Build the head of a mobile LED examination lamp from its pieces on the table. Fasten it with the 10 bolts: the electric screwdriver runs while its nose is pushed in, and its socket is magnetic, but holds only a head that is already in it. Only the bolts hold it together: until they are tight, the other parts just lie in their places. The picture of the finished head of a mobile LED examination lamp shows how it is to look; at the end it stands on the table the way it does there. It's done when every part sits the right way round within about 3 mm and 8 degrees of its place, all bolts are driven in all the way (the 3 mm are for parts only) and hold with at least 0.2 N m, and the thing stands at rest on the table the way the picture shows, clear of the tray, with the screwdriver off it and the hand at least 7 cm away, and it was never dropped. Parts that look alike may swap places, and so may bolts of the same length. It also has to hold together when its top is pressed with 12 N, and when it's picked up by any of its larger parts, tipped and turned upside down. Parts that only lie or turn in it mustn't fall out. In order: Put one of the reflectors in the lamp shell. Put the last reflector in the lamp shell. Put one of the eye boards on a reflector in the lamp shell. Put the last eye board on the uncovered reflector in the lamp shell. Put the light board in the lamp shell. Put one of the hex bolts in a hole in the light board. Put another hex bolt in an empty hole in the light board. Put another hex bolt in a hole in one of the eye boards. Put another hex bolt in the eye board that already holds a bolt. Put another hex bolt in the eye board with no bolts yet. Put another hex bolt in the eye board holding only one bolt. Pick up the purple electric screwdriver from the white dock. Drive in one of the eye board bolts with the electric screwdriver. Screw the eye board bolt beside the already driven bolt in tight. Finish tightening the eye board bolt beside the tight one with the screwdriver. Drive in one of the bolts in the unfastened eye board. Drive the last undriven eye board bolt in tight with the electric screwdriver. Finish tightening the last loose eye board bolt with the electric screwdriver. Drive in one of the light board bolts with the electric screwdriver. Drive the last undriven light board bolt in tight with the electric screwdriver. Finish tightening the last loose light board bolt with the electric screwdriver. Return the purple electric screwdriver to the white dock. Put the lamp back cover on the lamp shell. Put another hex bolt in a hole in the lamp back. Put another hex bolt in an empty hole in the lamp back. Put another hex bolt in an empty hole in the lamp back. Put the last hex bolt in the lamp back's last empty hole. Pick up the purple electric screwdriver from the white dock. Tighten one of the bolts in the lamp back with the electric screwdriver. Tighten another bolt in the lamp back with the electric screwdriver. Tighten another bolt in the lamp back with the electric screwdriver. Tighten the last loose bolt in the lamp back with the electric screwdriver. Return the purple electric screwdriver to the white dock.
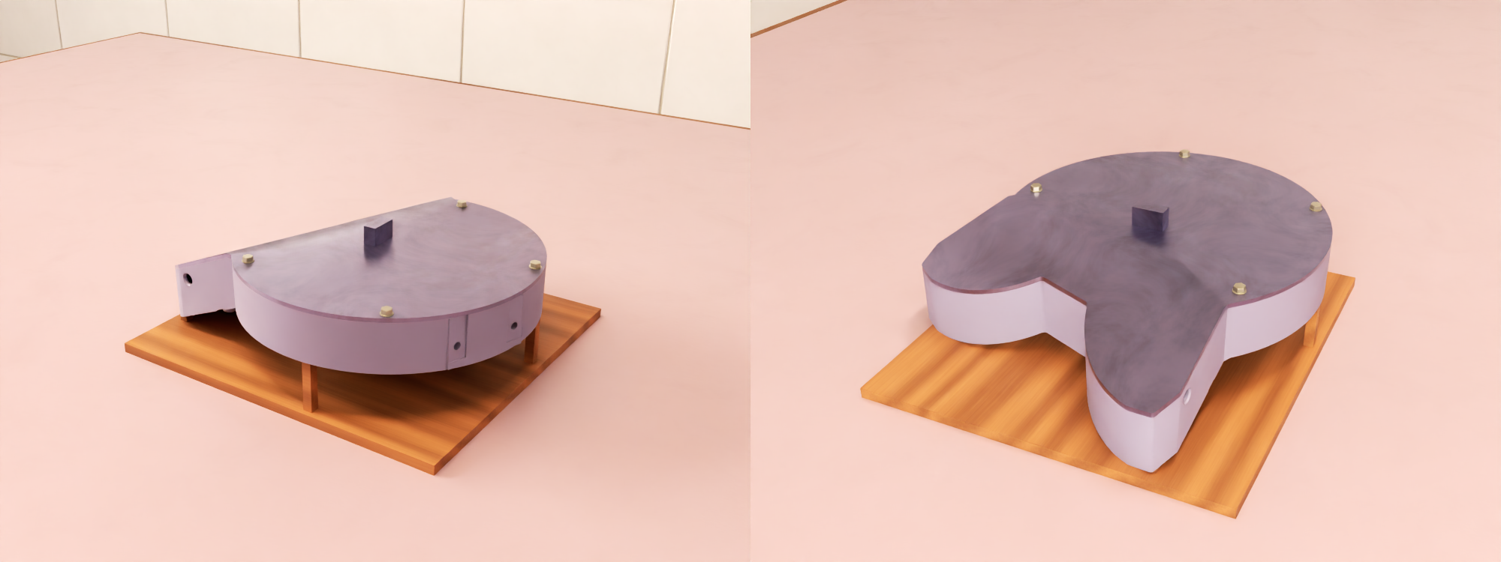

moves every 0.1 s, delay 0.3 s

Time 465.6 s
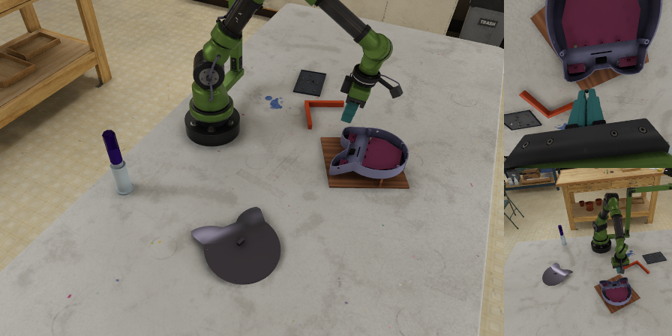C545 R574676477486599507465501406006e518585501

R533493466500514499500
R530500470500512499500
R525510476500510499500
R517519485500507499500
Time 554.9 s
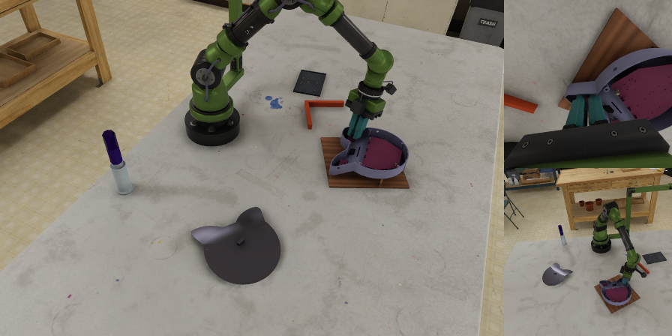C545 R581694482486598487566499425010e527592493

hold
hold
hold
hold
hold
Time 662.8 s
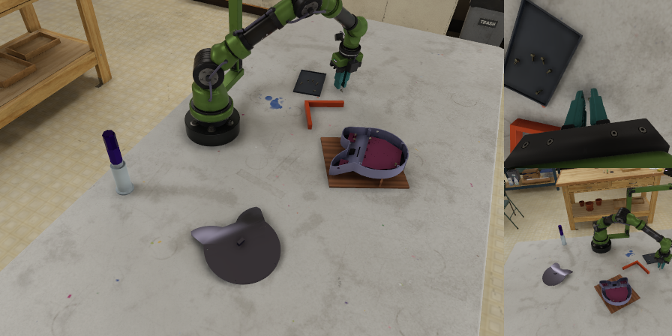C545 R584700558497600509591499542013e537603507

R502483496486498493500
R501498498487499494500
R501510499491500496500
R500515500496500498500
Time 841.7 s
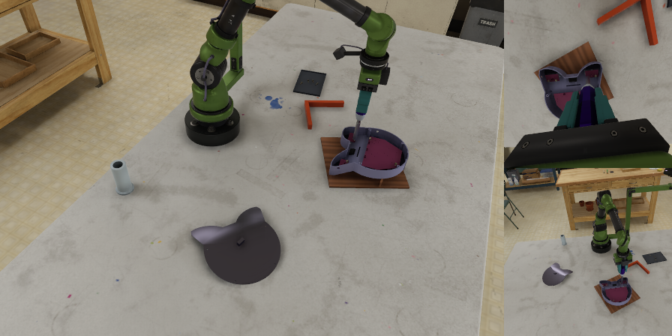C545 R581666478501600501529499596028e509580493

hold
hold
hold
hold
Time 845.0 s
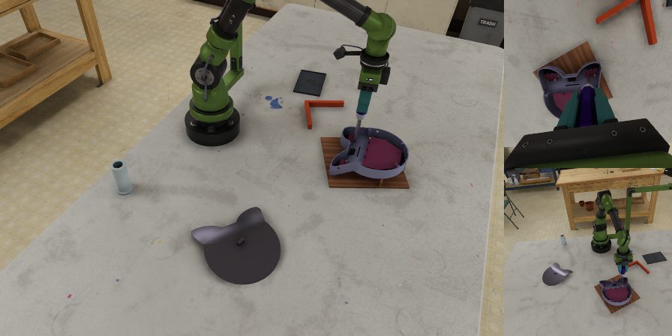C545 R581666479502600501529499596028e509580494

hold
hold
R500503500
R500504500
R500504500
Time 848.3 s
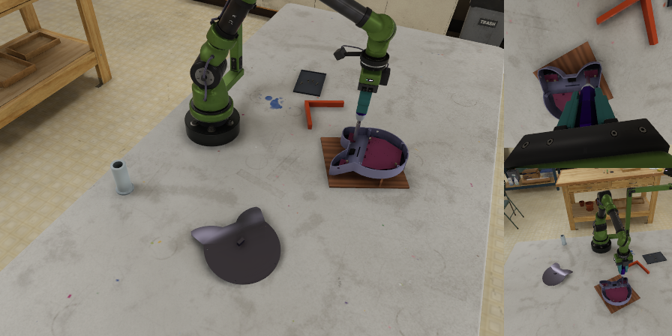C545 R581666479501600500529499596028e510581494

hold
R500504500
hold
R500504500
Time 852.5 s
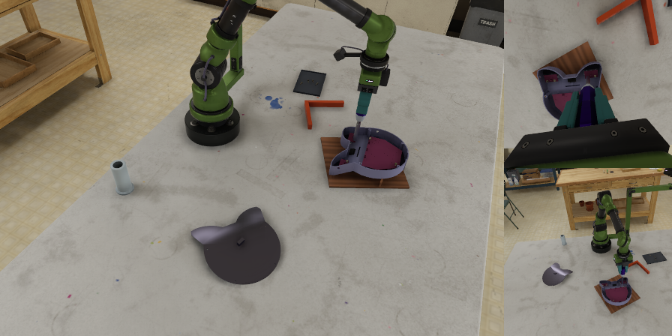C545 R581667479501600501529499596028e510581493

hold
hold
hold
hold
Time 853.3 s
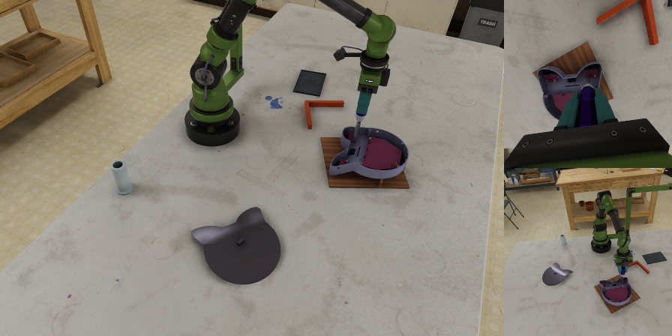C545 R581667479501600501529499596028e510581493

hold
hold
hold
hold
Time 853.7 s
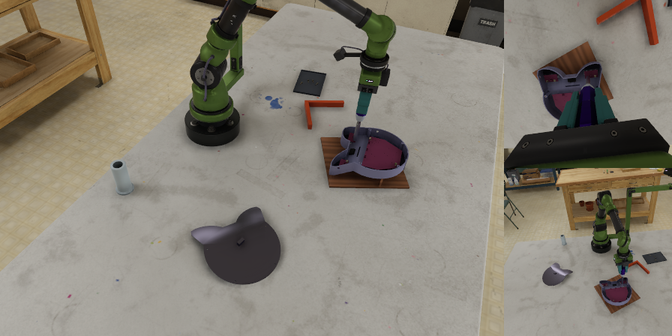C545 R581667479501600501529499596028e510581493

hold
hold
hold
hold
hold
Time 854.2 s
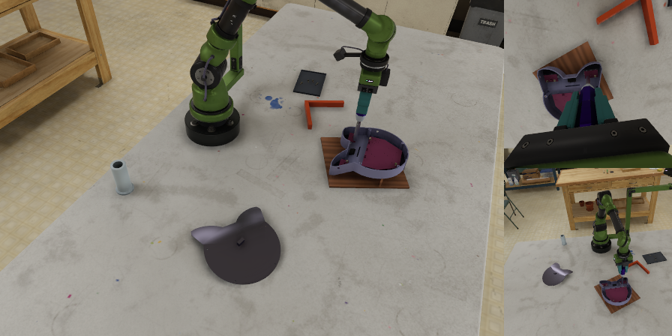C545 R581667479501600501529499596028e510581493

hold
hold
hold
hold
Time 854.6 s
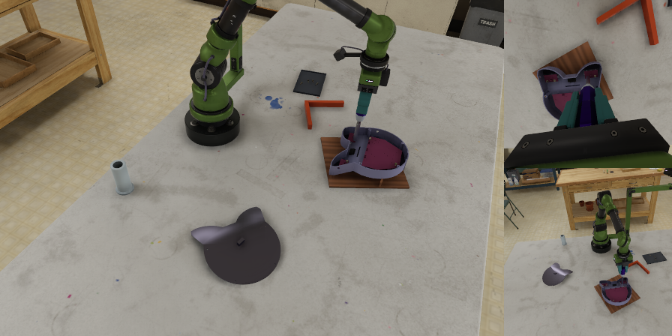C545 R581667479501600501529499596028e510581493

hold
hold
hold
hold
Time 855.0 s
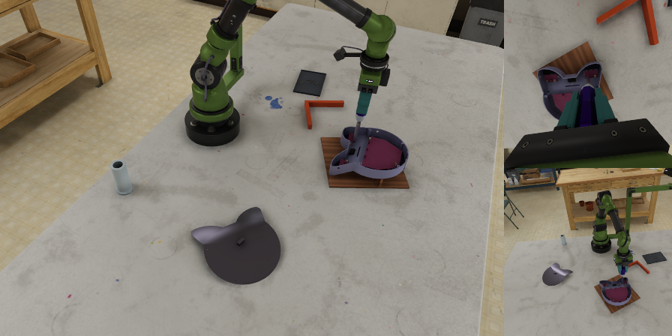C545 R581667479501600501529499596028e510581493

hold
hold
hold
hold
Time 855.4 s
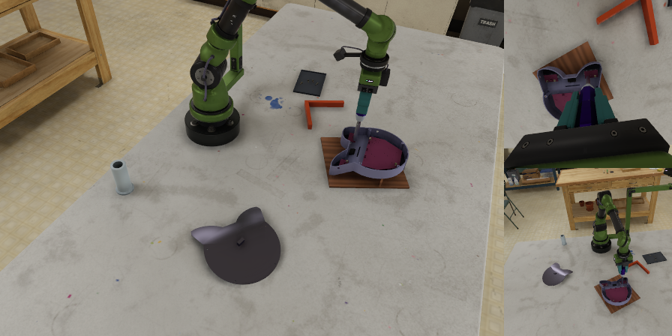C545 R581667479501600501529499596028e510581493

hold
hold
hold
R502502500499500502500
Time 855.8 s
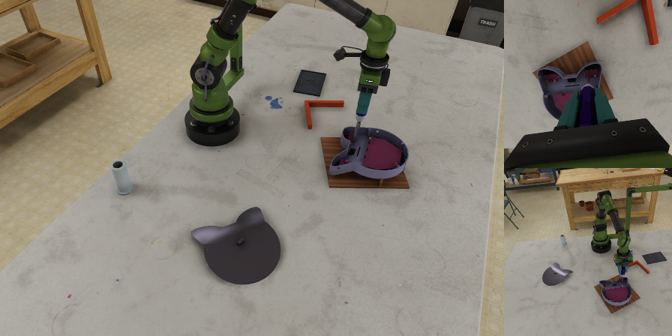C545 R581667479501600501529499596028e510581493

R506502501498500506500
R510502502498500511500
R514502502497500514500
R515503503497500515500
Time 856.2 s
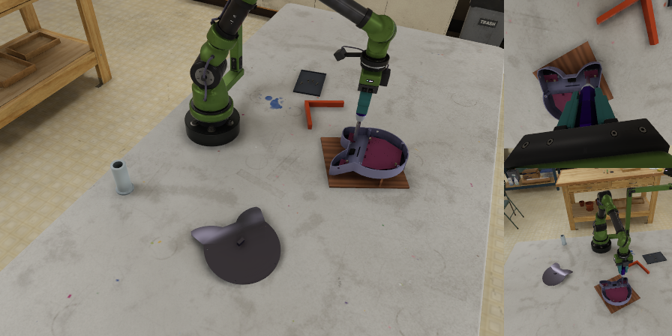C545 R582667479500600500529500596028e511581493

R515504503497500515500
R514505504497500514500
R513505504497500513500
R510504503498500510500
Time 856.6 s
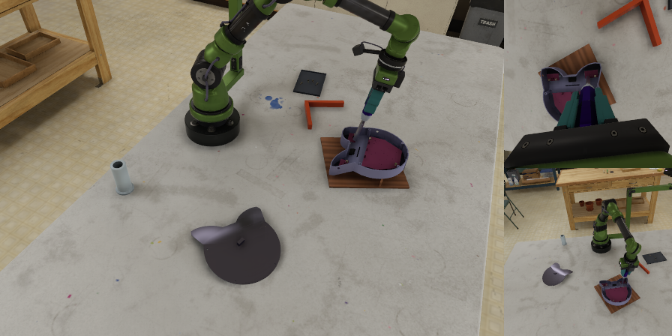C545 R587667480479598496528509596027e525590494

R506502502499500505500
R504497502
R505491502
R506484502
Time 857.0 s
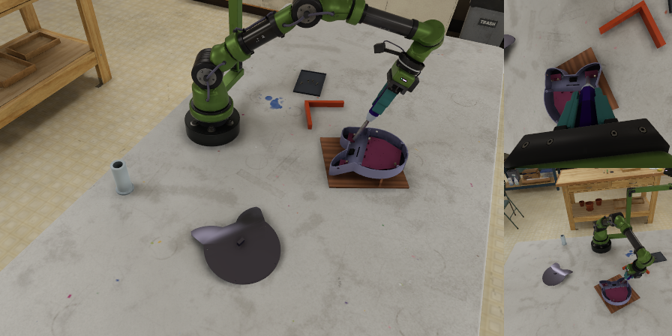C545 R592669481460591492525519595027e539606496

R506477502501500497500
R501476502501499493500
R493481502502499489500
R487487503504498485500
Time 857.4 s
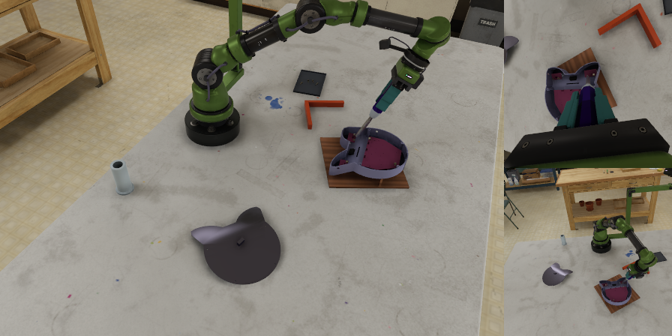C545 R595666482459591492525520595027e541609496

R485492503504498483500
R485494502504498483500
R485496501504498484500
R488500501503499487500
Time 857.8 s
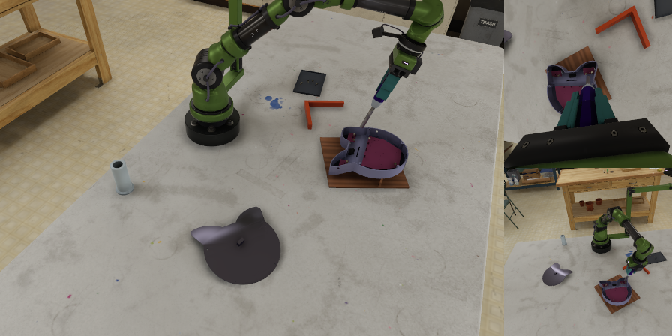C545 R592658483475597495526512596027e530595496

R493508501502500493500
R497510500
hold
hold
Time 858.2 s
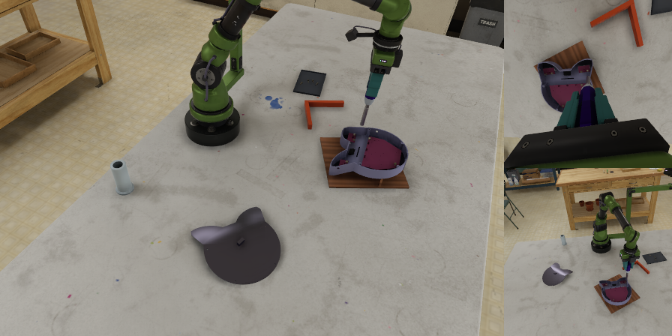C545 R586657484498600500525501597027e512581495

hold
R500500500
hold
hold
hold
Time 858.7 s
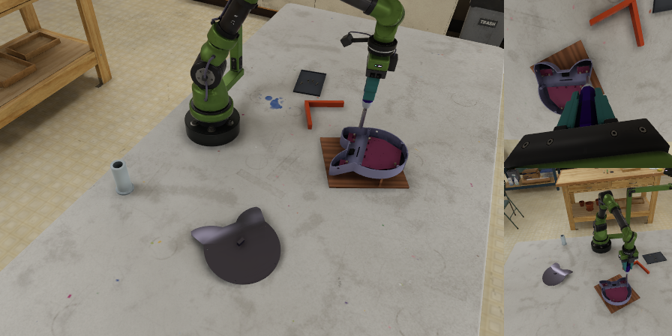C545 R585659484500600500525500597027e511581495

hold
hold
hold
hold
hold
hold
R500499500
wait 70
R499499500500499499500
R495500500499500496500
R490501501499500494500
R487502501499500492500
R487502502499500491500
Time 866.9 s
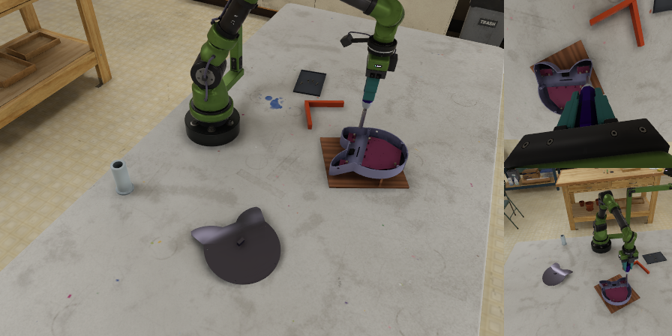C545 R585659484501600500525500597027e511581495

R486501503498500491500
R485502503498500492500
R487505502499500493500
R491508501499500494500
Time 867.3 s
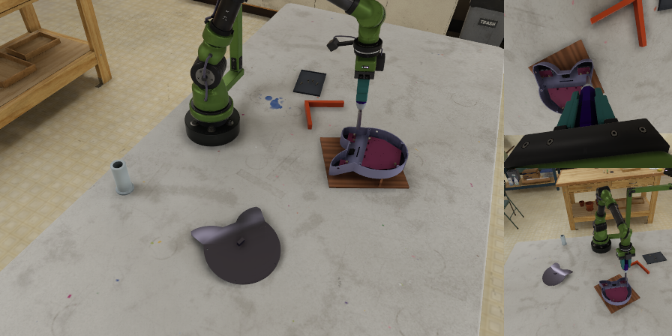C545 R581661484511599499525499597027e501577497

R496509500
R500508500500500499500
R501505500
hold
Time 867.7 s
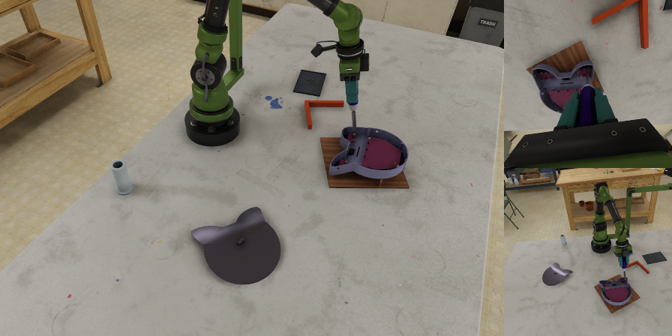C545 R575663485524597496524498597027e492574498

hold
hold
hold
hold
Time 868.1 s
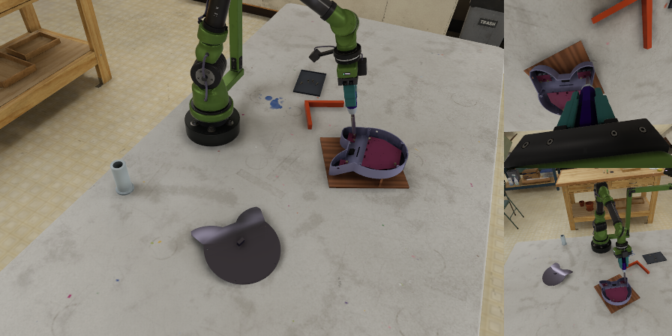C545 R575666485524597496524498597027e493574498

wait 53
R499499501
hold
hold
hold
hold
hold
hold
hold
hold
hold
hold
hold
hold
hold
hold
hold
hold
hold
hold
R500500500
R501501500
R502502499
R503502499
R507500499501500506500
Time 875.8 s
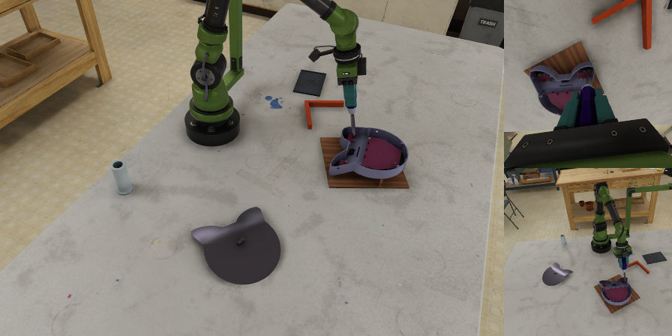C545 R575666485524597496524498597027e492574498

R513497498502500512500
R517498498502500515500
R516499498502500515500
R510500499502500509500
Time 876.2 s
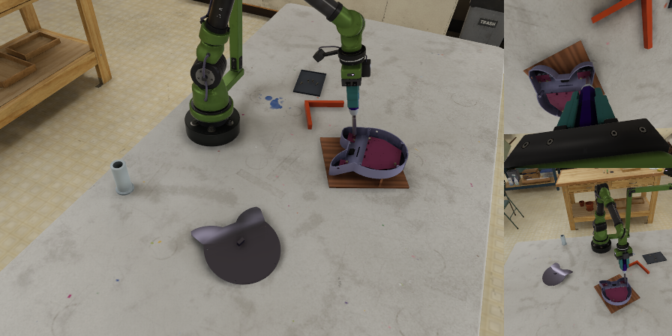C545 R577666485518598497525498597027e496575497

R504500499
hold
hold
R500500500500500500500
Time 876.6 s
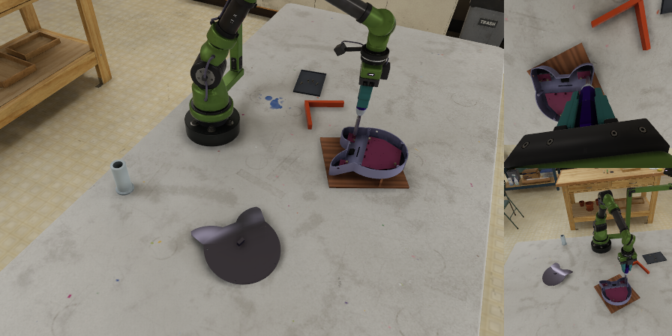C545 R583666484500600500525500597027e510581495

hold
hold
R500500500
hold
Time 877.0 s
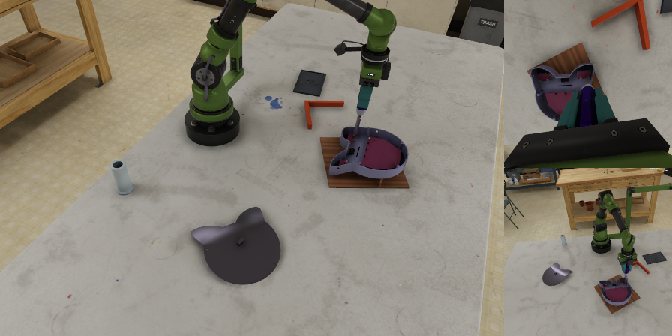C545 R583666484501600500525500597027e511581495

hold
hold
hold
hold
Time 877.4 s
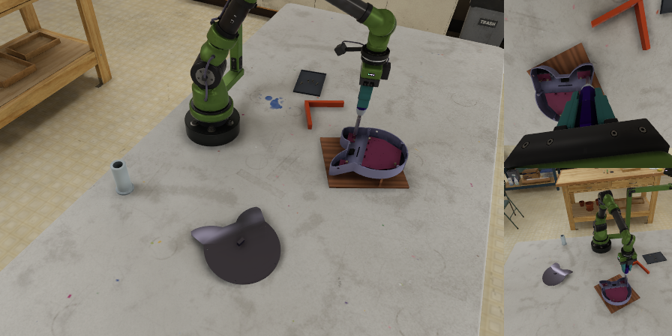C545 R583666484500600500525500597027e511581495

hold
hold
hold
hold
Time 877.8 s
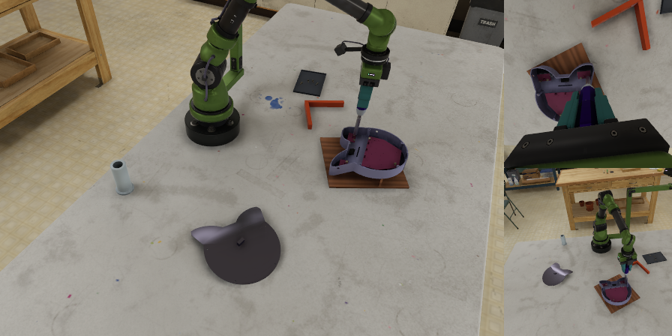C545 R583666484500600500525500597027e511581495

hold
R501501500
hold
R501502500
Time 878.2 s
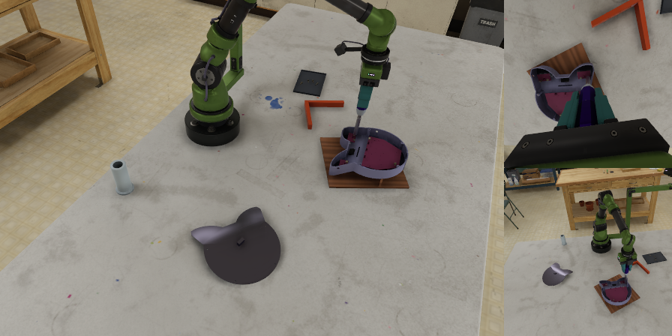C545 R583666484500600500525500597027e511581495

R501502499
R502501499
R502501499
hold
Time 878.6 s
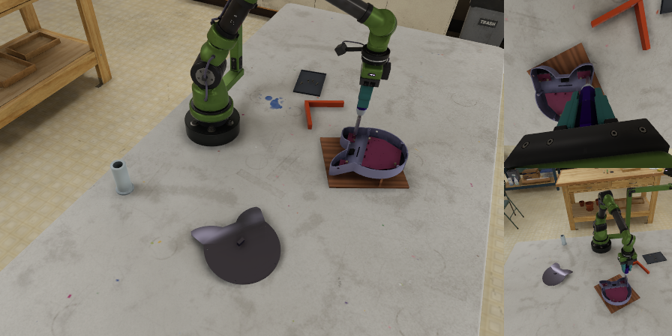C545 R583666484500600500525500597027e511581495

R503502499
hold
R502501500
hold
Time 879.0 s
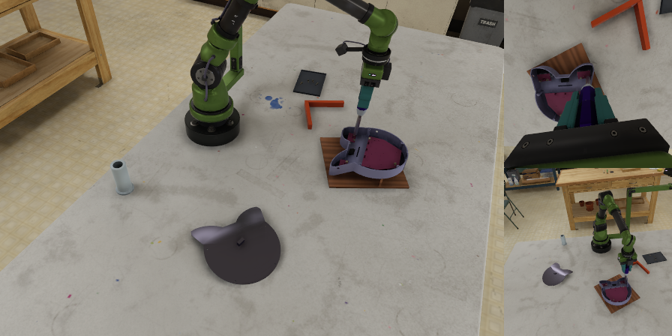C545 R583666484499600500525500597027e511581495

hold
R499502500
R498502501
hold
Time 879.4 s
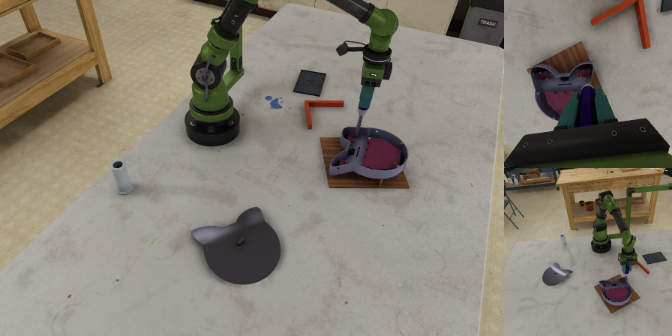C545 R584666484500600500525500597027e511581495

hold
hold
hold
hold
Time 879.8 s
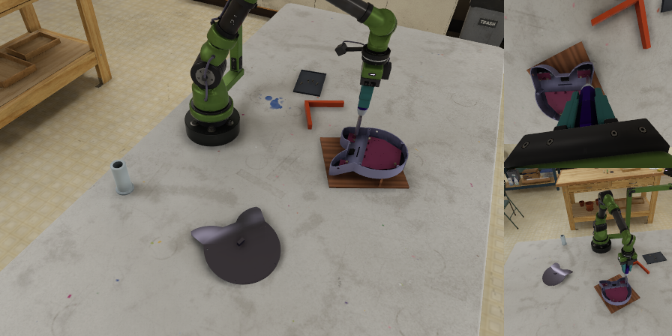C545 R583666484501600500525500597027e511581495

hold
hold
hold
hold
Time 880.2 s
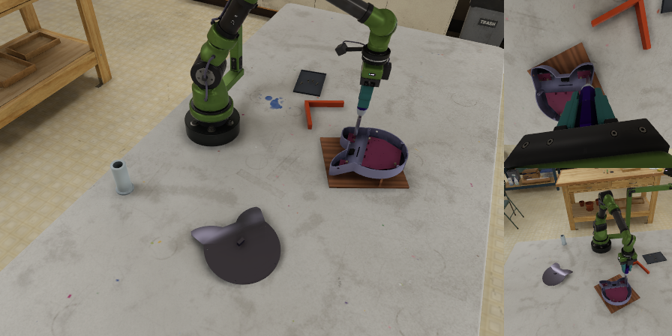C545 R583666484500600500525500597027e511581495

hold
hold
hold
hold
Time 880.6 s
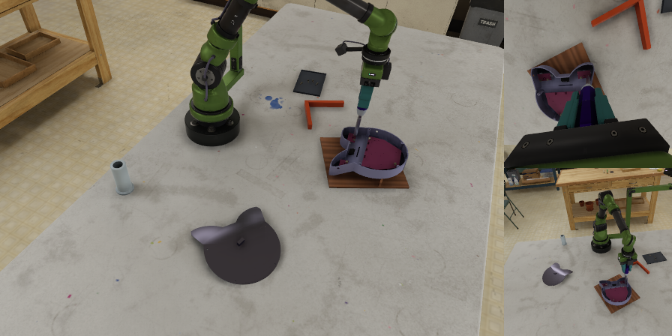C545 R583666484500600500525500597027e511581495

hold
hold
hold
hold
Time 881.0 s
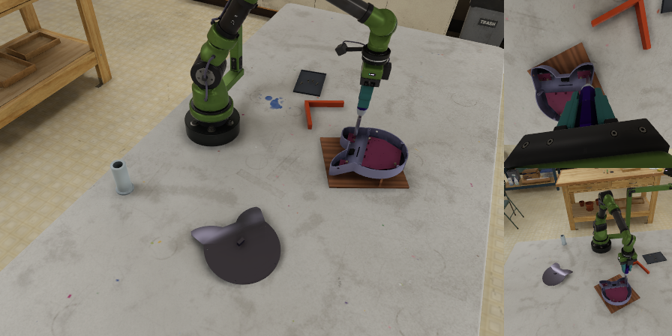C545 R583666484500600500525500597027e511581495

R501503500
R501504500
R501504501
hold
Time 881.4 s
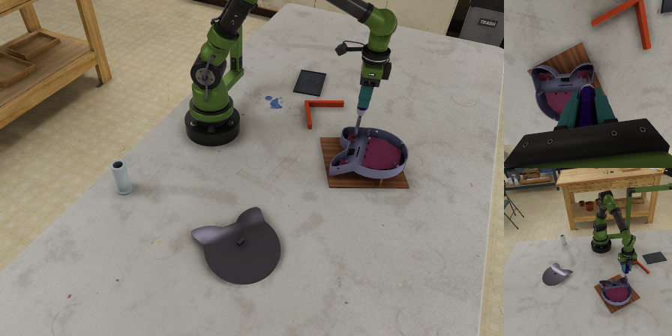C545 R583666484500600500525500597027e511581495

hold
R501503500
hold
hold
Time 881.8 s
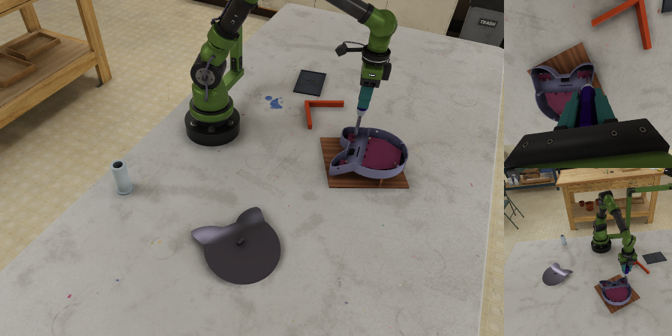C545 R583666484500600499525501597027e511581495

R501501501
R501499501
hold
hold
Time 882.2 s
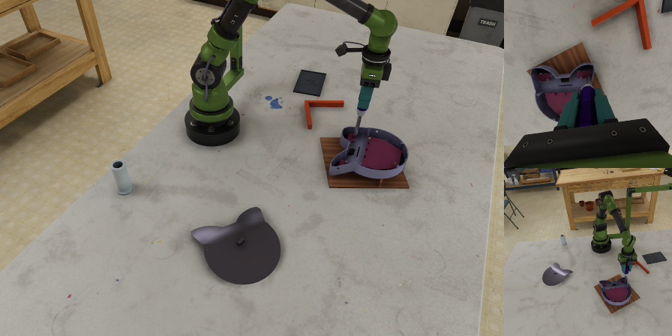C545 R583666484500600500525500597027e511581495

hold
hold
hold
hold
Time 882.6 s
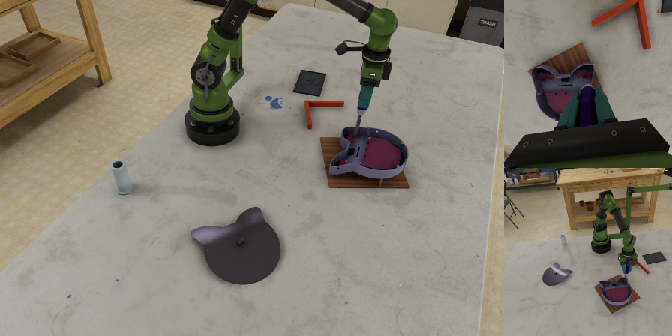C545 R583666484500600499525501597027e511581495

hold
hold
hold
hold
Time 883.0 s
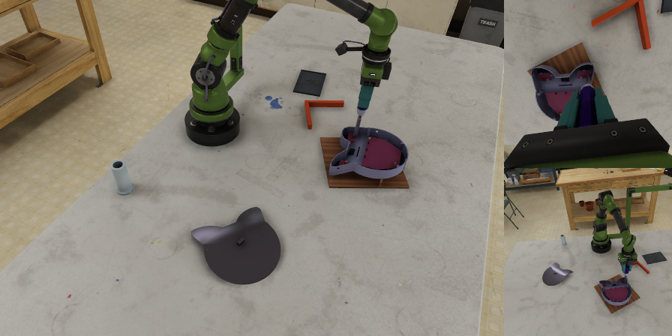C545 R583666484500600500525501597027e511581495

hold
hold
hold
hold
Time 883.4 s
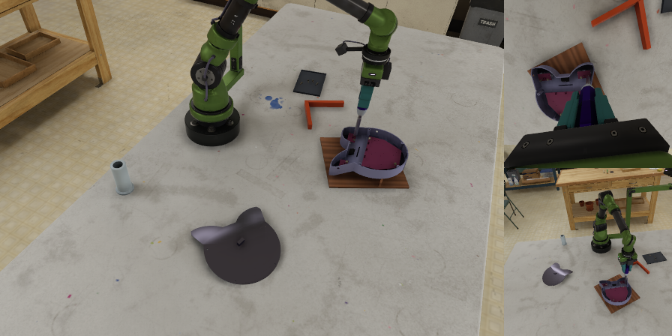C545 R583666484500600500525501597027e511581495

hold
hold
hold
hold
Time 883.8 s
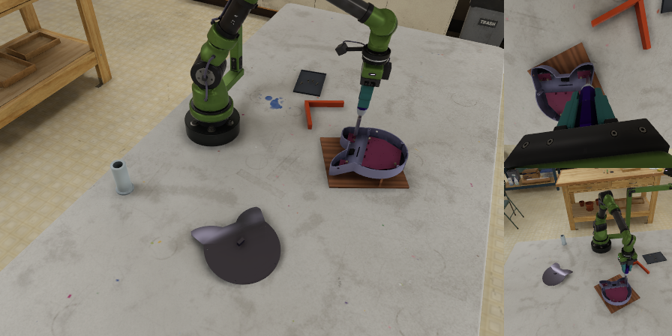C545 R583666484500600500525501597027e511581495

hold
R501503500
R501504500
R501504500
